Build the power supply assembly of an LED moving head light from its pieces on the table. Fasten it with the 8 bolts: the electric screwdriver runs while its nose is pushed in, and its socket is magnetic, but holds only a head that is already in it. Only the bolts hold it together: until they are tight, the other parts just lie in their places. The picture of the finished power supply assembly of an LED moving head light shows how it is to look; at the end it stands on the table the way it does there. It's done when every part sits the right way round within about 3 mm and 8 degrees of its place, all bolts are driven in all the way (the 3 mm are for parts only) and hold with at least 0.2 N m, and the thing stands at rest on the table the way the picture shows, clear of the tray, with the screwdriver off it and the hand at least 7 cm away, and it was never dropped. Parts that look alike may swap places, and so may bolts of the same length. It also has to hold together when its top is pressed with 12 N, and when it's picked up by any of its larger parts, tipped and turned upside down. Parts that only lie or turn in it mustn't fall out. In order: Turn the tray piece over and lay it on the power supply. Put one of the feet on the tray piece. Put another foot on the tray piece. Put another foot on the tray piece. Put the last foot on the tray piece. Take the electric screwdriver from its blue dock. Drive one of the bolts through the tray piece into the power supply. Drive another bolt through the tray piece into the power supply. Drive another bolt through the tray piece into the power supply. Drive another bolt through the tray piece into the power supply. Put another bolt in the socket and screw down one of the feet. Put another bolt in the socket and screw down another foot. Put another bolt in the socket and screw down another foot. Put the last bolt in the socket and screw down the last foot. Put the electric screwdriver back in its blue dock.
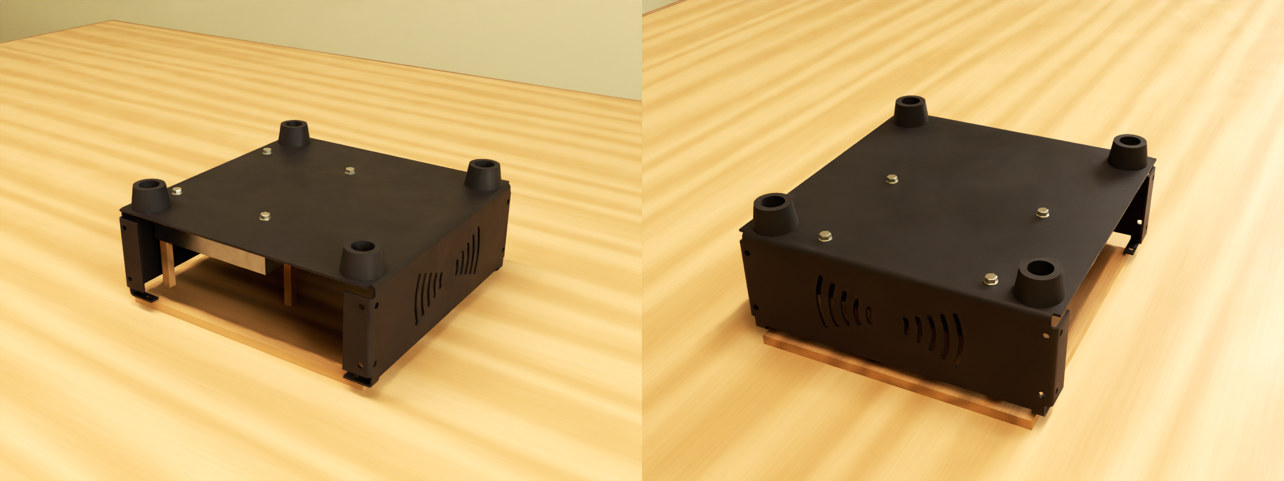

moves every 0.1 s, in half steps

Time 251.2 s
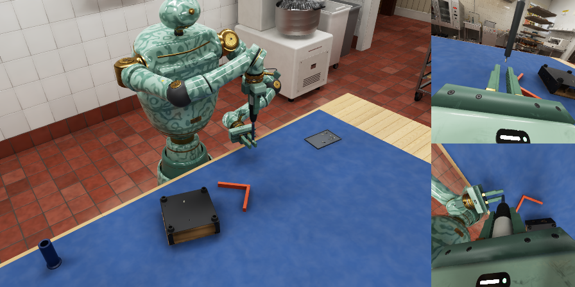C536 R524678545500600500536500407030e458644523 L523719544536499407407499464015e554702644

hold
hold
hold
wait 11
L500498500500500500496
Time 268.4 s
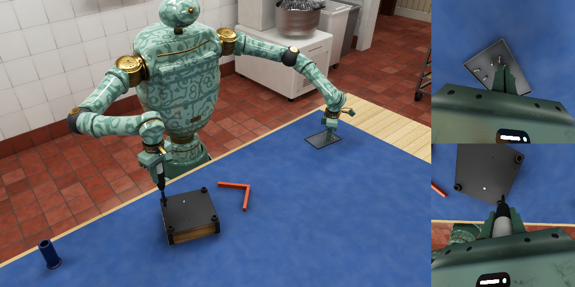C536 R439701477501600500437500422030e373657506 L617750594500600500475500403002e575665644

hold
Re502516502
hold
hold
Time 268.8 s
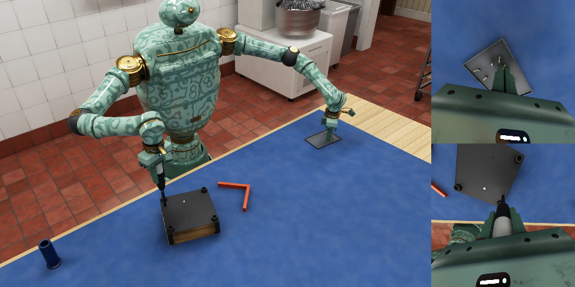C536 R439701477501600500437500422030e374659506 L617750594499600500475500403002e575665644

hold
hold
hold
hold
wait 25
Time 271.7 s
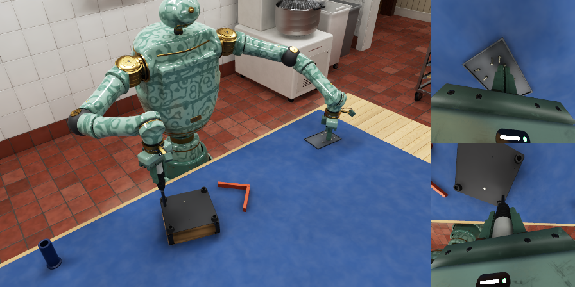C536 R439701477501600500437500422030e374659506 L617750594500600500475500403002e575665644

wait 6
R500508500 L500498500
R498500500 L500490500
R500488502 L498478500
R502468504500498500500 L494460497498502500500
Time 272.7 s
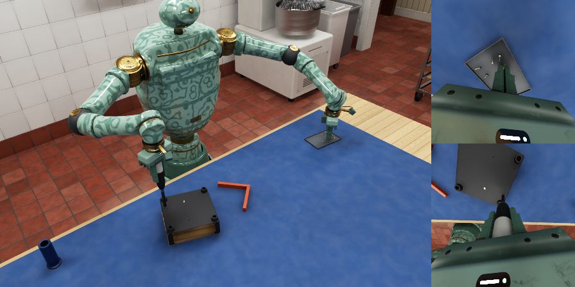C536 R439700477500600500437500422030e374658506 L617747593500600500475500403002e575664645

R511450511500494500500 L483448490494504497500
R533442530500490500500 L458446479486510495500
R555452548500484500500 L435454467479516492500
R570466560500478500500 L420470457473520489500
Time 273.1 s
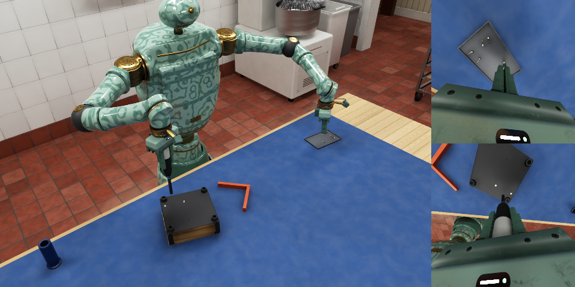C536 R448689484500600500445500417030e379653503 L607737588505599488466490406002e576658655

R578480564500474500500 L412480453469522485500
R580486565500472500500 L409484450466524480500
R580486565500470500500 L409484448462526478500e494498536
R579484567500468498500 L409484446462528476500
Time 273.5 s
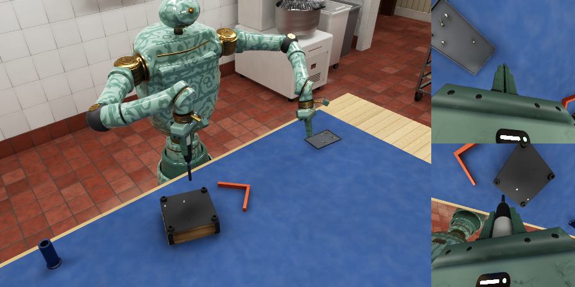C536 R465686497500600499464499407030e393651500 L588733577515591462448475418002e575657665

R577486566500466498500 L409484448463528472500
R580484565500464498500 L407484448461528468500
R580484565502464500500 L405482448460528464500
R580484565500464500500 L405480450462524462500
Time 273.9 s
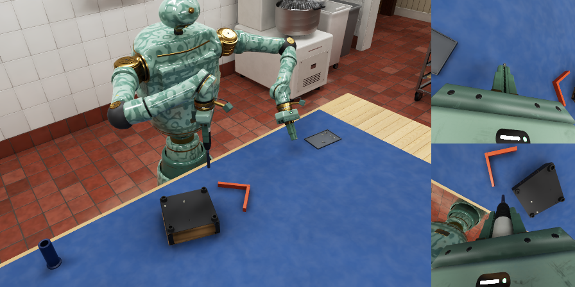C536 R482683511500600500490500401030e411649500 L569729566525572436426472439002e574662667

R580486565500466498500 L409478452462522462500
R580486565500466498500 L407478452464520460500
R580484565500468498500 L407478452466516460500
R580486565500468498500e585486533 L407478452468512460500e474578445
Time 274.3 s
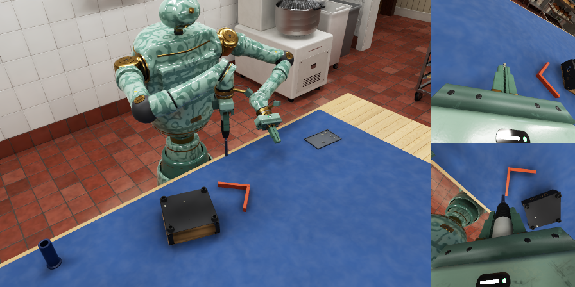C536 R499681525500600500514500401030e430647505 L549725556532545417412481456002e571676661

R578486564500470498500 L406478454470510463500
R576486564500474498500 L408480458473508467500
R572486560500480498500 L414482461477506471500
R559488550500484498500 L427486468484504478500
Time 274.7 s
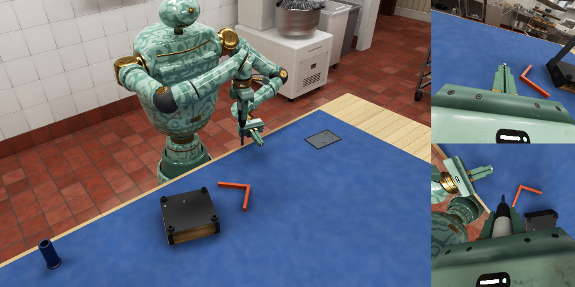C536 R515678538500600500532500405030e448645514 L530720547535522409407495463002e563692648

R544490539500488498500 L444488476490502485500e471538455
R530494525 L461492484493502489500
R517496514500498500500 L479496490
R508496505 L490498497498500498500
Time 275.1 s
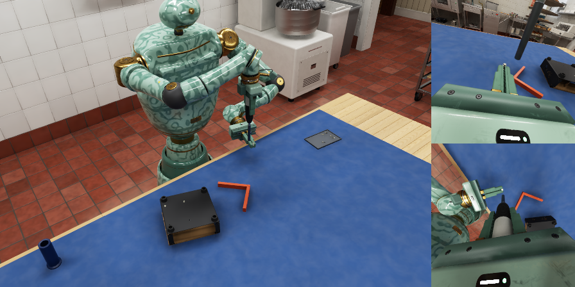C536 R520678543500600501536500407030e455644520 L523719544536515408407499464002e558698641

hold
hold
hold
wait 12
R502498502
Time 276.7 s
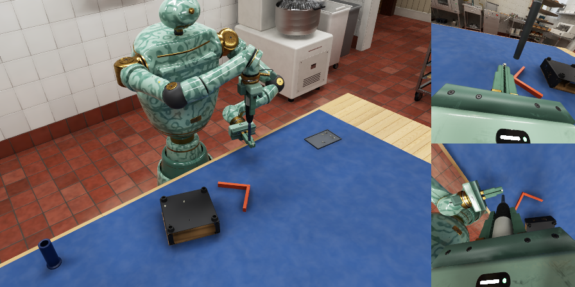C536 R521678543500600501536500407030e455644520 L523719544536515408407499463002e558698641

R506498505
R511500507
R515504510
R513508507
